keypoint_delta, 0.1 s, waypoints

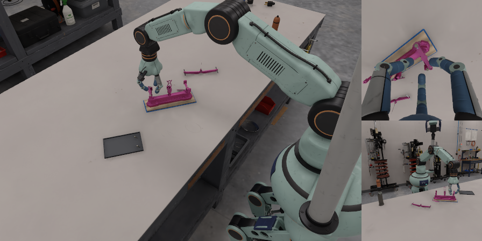R -125 750 908, 0 100 0, -65 0 76, 38, tips 0 -27 146, 23 13 146, -24 14 146. Base. Camera 836, 0 73 69, 100 1 0

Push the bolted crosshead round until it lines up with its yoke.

R499499500498501504502501496t500500500i496498499m500500500 B500500500
